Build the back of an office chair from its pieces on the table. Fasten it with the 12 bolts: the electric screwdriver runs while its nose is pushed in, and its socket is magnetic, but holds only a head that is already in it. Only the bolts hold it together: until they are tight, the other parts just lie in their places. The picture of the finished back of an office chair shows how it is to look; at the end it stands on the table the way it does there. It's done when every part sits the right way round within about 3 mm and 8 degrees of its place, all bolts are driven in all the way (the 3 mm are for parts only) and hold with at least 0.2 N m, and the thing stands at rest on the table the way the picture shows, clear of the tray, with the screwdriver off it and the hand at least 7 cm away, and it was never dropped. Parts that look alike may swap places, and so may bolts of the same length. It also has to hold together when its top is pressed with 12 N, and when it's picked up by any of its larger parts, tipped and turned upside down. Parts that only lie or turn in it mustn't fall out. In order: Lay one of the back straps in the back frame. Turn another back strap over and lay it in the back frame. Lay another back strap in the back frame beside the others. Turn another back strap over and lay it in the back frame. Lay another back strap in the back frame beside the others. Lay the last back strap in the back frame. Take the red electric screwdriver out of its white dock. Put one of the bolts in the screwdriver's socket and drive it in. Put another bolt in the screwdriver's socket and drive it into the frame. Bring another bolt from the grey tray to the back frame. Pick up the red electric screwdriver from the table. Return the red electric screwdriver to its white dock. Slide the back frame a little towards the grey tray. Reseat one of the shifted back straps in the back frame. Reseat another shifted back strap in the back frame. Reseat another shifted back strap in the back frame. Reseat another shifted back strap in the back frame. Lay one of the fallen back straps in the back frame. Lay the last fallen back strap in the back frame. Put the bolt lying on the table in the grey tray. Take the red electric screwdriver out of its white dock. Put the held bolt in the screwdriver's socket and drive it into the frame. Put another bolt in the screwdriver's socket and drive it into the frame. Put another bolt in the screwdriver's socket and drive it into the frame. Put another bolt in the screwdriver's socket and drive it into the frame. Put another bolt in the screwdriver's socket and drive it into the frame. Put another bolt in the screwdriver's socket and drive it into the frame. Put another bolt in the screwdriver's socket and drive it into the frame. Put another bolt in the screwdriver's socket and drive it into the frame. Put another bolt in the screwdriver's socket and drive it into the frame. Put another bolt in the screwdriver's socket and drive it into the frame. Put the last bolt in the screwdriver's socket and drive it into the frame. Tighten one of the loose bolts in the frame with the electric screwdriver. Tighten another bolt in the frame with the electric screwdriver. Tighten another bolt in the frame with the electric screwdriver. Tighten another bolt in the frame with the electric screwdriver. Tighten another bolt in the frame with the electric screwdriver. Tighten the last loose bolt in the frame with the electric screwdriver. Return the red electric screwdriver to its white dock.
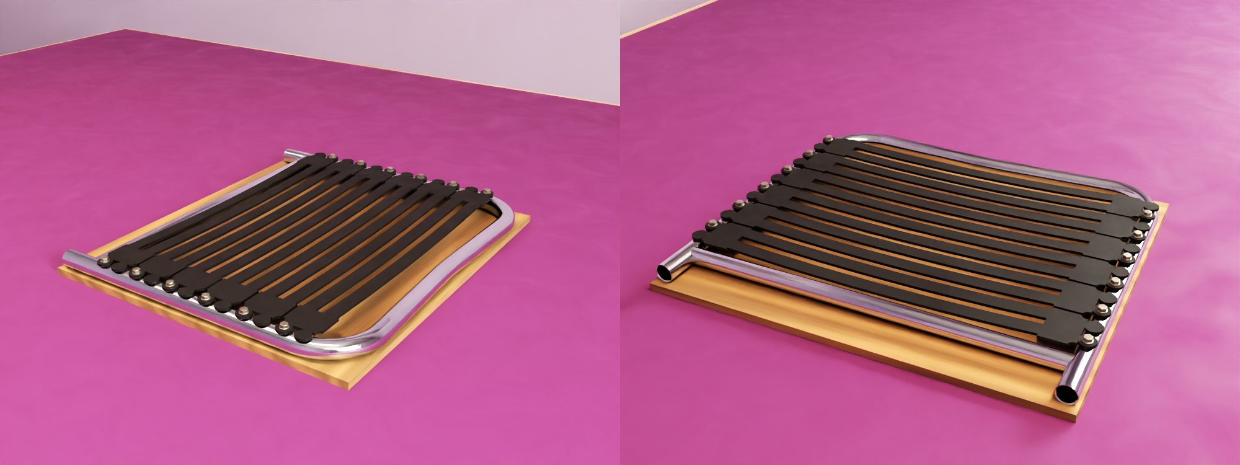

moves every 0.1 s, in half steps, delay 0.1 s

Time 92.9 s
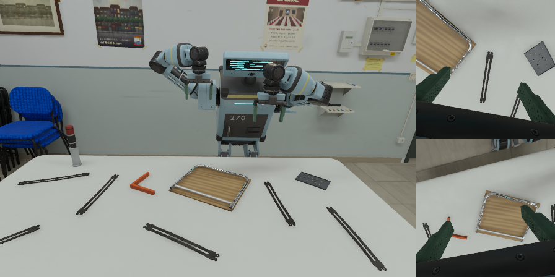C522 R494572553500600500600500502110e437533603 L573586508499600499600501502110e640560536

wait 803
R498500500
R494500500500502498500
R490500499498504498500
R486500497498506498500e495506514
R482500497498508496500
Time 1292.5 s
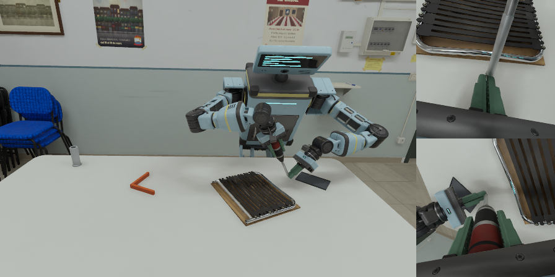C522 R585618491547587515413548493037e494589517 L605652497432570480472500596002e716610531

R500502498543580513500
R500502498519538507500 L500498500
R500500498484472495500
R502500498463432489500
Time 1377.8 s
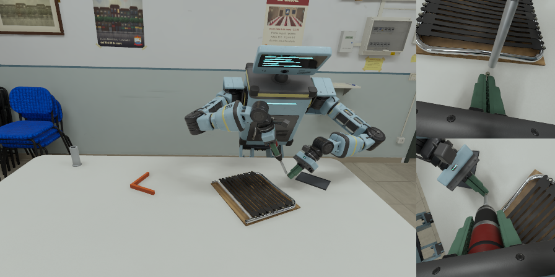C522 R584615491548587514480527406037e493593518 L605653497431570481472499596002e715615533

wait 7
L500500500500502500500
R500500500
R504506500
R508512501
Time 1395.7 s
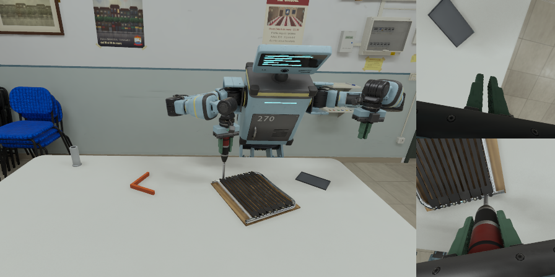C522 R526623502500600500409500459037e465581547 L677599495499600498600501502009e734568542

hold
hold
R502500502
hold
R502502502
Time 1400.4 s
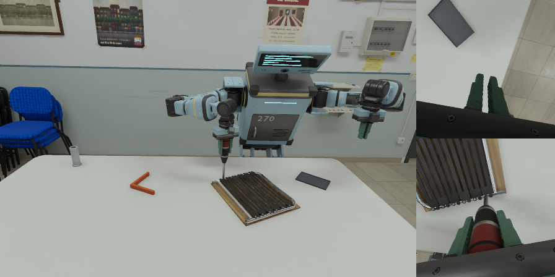C522 R526624502501600500409501459037e465582548 L677599495499600498600501502009e734568542

hold
hold
hold
hold
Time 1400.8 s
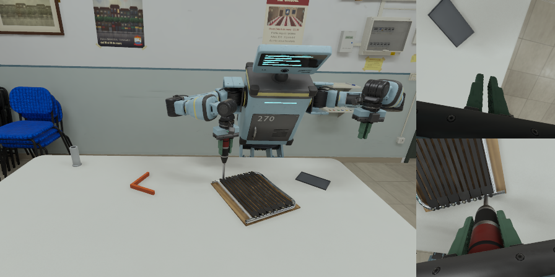C522 R526624502500600500409500459037e465582548 L677599495499600498600501502009e734568542

hold
hold
hold
hold
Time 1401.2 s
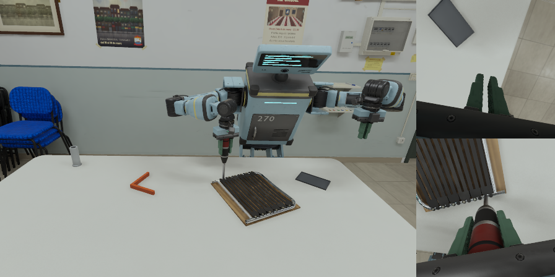C522 R526624502500600500409500459037e465582548 L677599495499600498600501502009e734568542

hold
hold
hold
hold
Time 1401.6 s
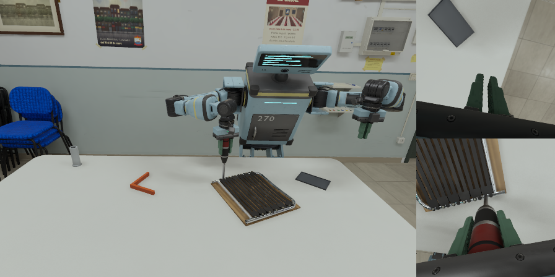C522 R526624502500600500409500459037e465582548 L677599495499600498600501502009e734568542

hold
hold
hold
hold
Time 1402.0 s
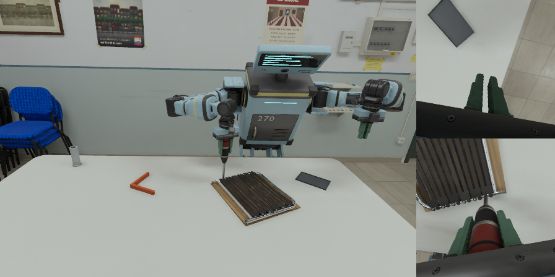C522 R526624502500600500409500459037e465582548 L677599495499600498600501502009e734568542

hold
hold
hold
hold
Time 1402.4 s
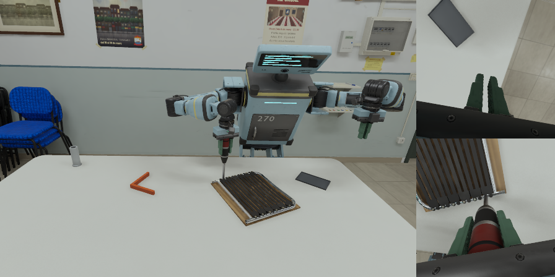C522 R526624502500600500409500459037e465582548 L677599495499600498600501502009e734568542

hold
hold
hold
hold
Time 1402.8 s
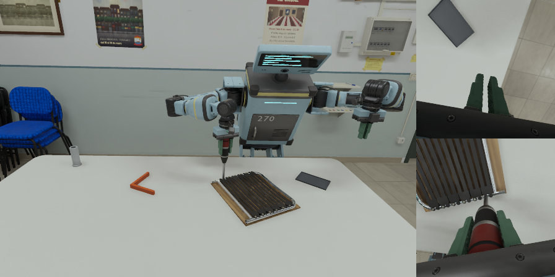C522 R526624502500600500409500459037e465582548 L677599495499600498600501502009e734568542

hold
hold
hold
hold
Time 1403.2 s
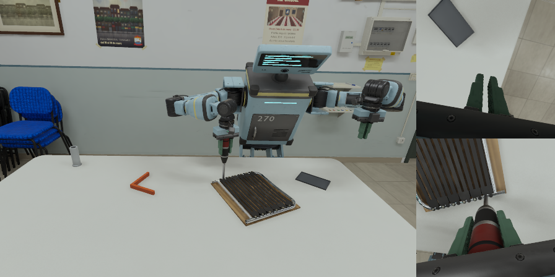C522 R526624502500600500409500459037e465582548 L677599495499600498600501502009e734568542

hold
hold
hold
hold
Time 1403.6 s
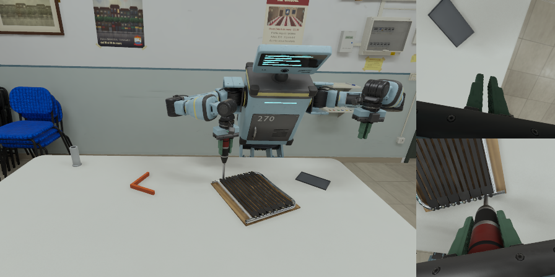C522 R526624502500600500409500459037e465582548 L677599495499600498600501502009e734568542

hold
hold
hold
hold
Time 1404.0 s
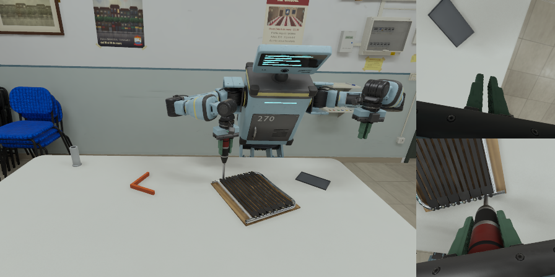C522 R526624502500600500409500459037e465582548 L677599495499600498600501502009e734568542

R500502500
R498498500
R498498500500498500500
R500500500500496500500
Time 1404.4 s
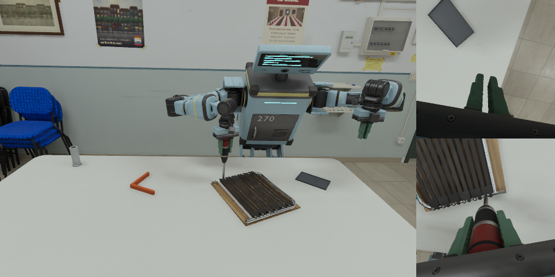C522 R526624502501600500409501459037e465581548 L677599495499600498600501502009e734568542

R500498498500494500500
R500498498500494500500
R500494500
R500490500
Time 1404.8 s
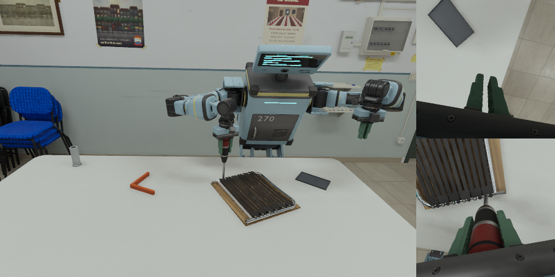C522 R526624502501600501410501456037e465581548 L677599495499600498600501502009e734568542

R500486500
hold
hold
L500500500
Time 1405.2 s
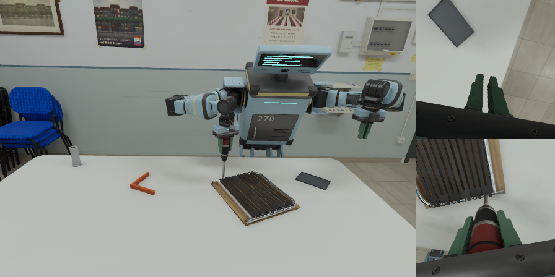C522 R526622502501600500410501456037e465581548 L677599495499600498600501502009e734568542

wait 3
R500494500
R500490502
R500490500
R500490498
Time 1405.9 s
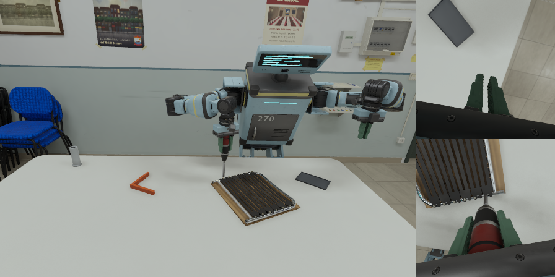C522 R526621502501600500410501456037e465581548 L677599495499600498600501502009e734568542

R503492488
R510496473
R520496448
R526494428
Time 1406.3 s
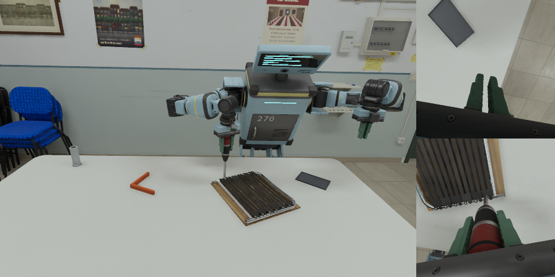C522 R528620498501600500410501456037e467581545 L677599495499600498600501502009e734568542

R533494413500502502500e549498430
R537496405
R536496403
R536496403498502500500
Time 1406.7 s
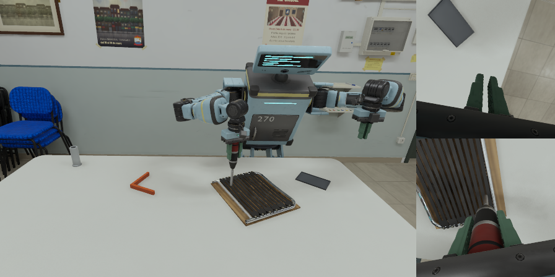C522 R535620478500600501410500457037e477581530 L677599495499600498600501502009e734568541

R539498407
R539500409498502500500
R539498407
R539496407498502500500
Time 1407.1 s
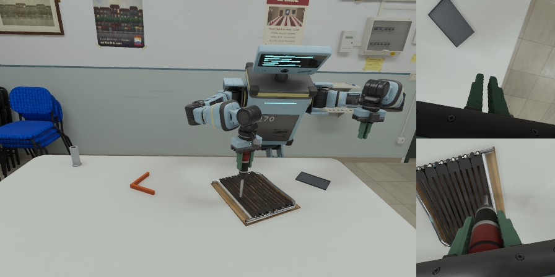C522 R543620458500600501409500458037e493581517 L677599495499600498600501502009e734568542

R537496411
R533498417498502500500
R525498436
R517500457
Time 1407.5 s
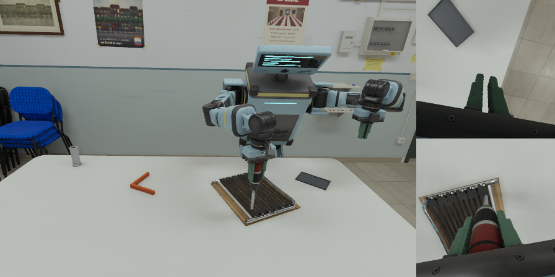C522 R551620439500600501409501459037e513578507 L677599495499600498600501502009e734568542

R506500477
hold
hold
hold
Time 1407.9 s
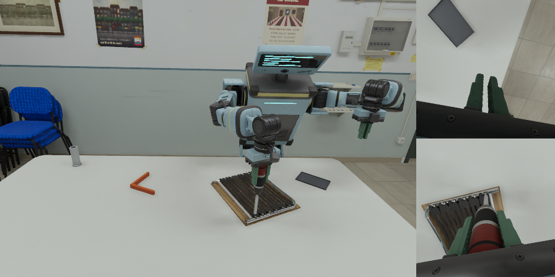C522 R553620435500600500409500459037e521576505 L677599495499600498600501502009e734568542

hold
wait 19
R502500498
R506506494
R506508494
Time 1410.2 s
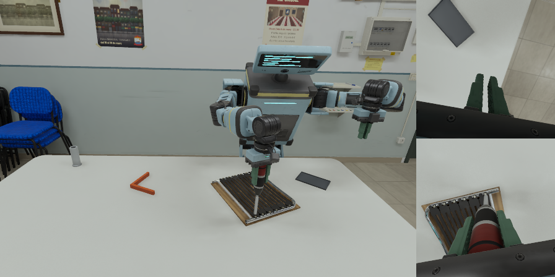C522 R553621434500600500409500459037e521576505 L677599495499600498600501502009e734568542

R504506496
R502504498
R500504500
R500502502
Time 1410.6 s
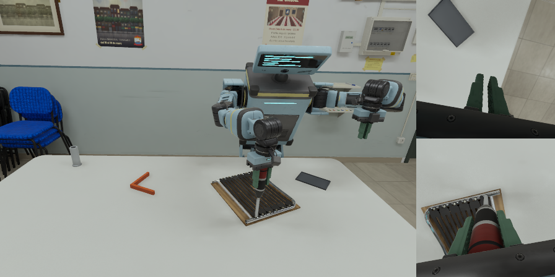C522 R554623433500600500409500459037e523577504 L677599495499600498600501502009e734568542

hold
hold
hold
hold
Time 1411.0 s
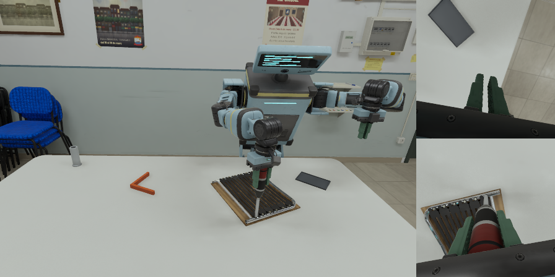C522 R554623434500600500409500459037e523577504 L677599495499600498600501502009e734568542

hold
R500502500
R500506500
R500510498
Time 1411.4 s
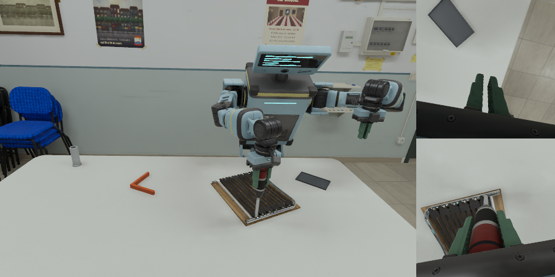C522 R554623434500600500409500459037e523577504 L677599495499600498600501502009e734568542

hold
R500508500
R498508500
hold
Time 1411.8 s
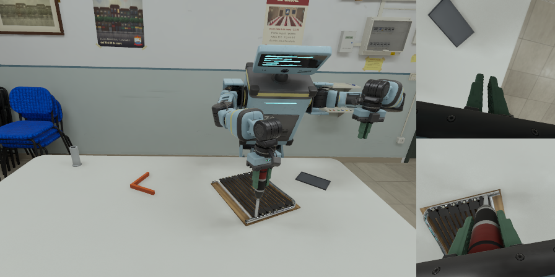C522 R554623433499600500409499459037e523577504 L677599495499600498600501502009e734568542

R502508500
hold
R500508498
hold
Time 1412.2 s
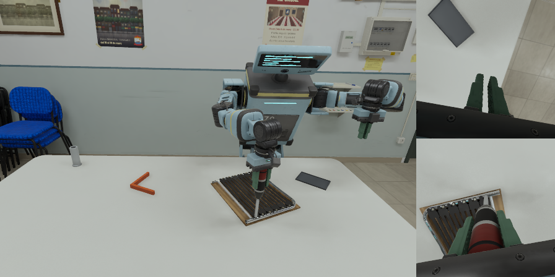C522 R554624433500600500409500459037e523578504 L677599495499600498600501502009e734568542

hold
hold
hold
hold
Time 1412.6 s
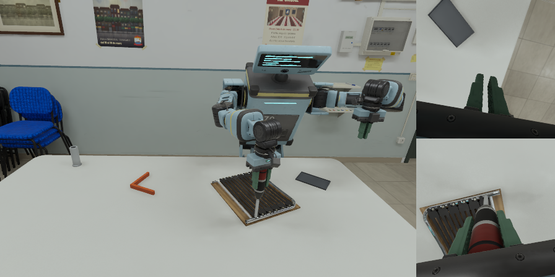C522 R553624433500600500409500459037e523578504 L677599495499600498600501502009e734568542

hold
hold
hold
hold
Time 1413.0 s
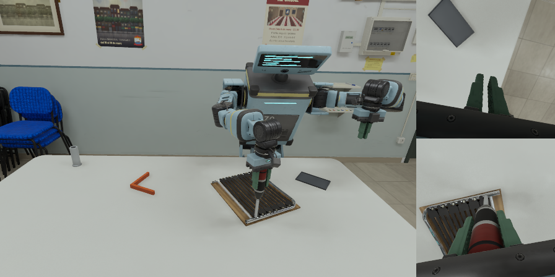C522 R554624434500600500409500458037e523578504 L677599495499600498600501502009e734568542

hold
hold
hold
hold
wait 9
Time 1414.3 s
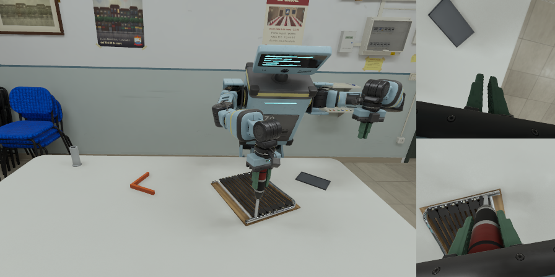C522 R553624433500600500409500459037e523578504 L677599495499600498600501502009e734568542

hold
hold
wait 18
R500504500
R500500500
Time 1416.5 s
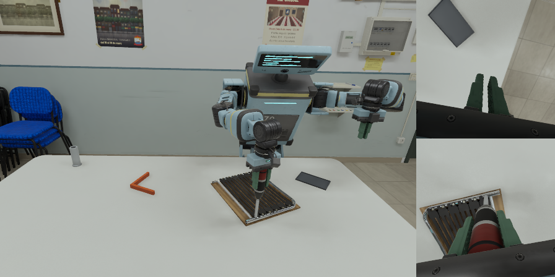C522 R553624433500600500409500459037e523578504 L677599495499600498600501502009e734568542

R498498500
R500500500500496500500
R500500500500494500500
R500498498500494500500
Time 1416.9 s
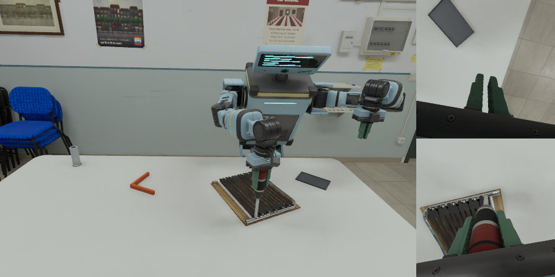C522 R553624434500600500409500458037e523578504 L677599495499600498600501502009e734568542

R500494498
R500490498
R500486500
hold
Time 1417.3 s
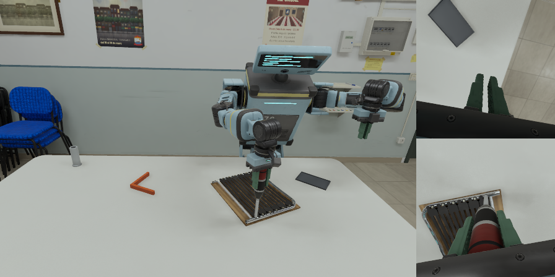C522 R553623433500600501410501456037e523577504 L677599495499600499600501502009e734568542

hold
R500498500
hold
hold
hold
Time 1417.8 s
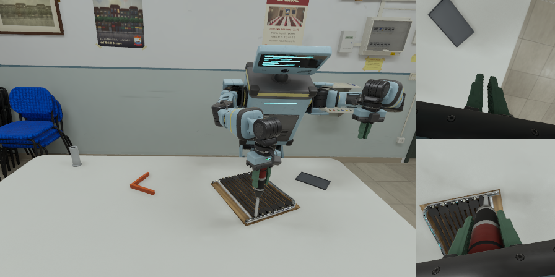C522 R553622433500600500410500456037e523577504 L677599495499600498600501502009e734568542

R500494500
R500492500
R502490502
R504490504
R509492507
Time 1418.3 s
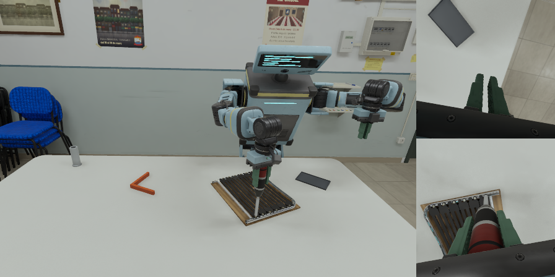C522 R554621433500600500410500456037e523576504 L677599495499600498600501502009e734568542

R515496511500502500500
R523496516500504500500
R526496518502506500500
R521496514
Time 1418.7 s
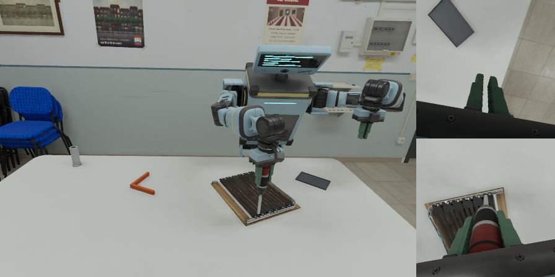C522 R557620436500600500410500457037e522576504 L677599495499600498600501502009e734568542

R515498511500502500500
R508498505500502500500
hold
R500496500
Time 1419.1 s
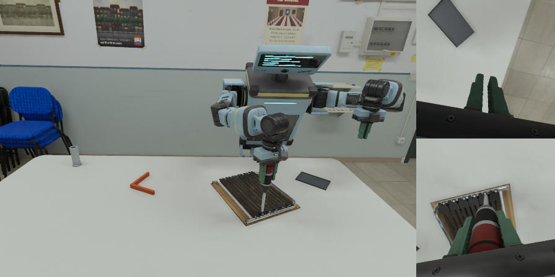C522 R560620438500600501409500459037e522577504 L677599495499600498600501502009e734568542

hold
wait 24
R502500500
R504504496
R506508494
